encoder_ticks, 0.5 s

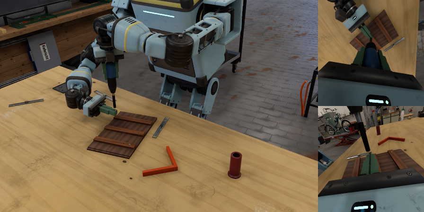R joints 52 26 -54 73 -51 69 -99, 431 -27 94, -26 96 -13, 97 26 1, 2. L joints 103 9 -79 96 86 -100 -39, 427 -22 267, 0 0 -100, -82 57 0, 35. Torso joints 468. Base. Camera 1262 930 836, -66 -56 -50, -63 78 -3
2645,2349,1436,2877,1467,2837,920,2,3224,2155,1144,3137,3026,911,1605,35,468,0,0,2048

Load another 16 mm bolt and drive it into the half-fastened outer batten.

2645,2364,1439,2907,1470,2831,939,0,3225,2155,1144,3137,3027,910,1605,0,468,0,0,2048
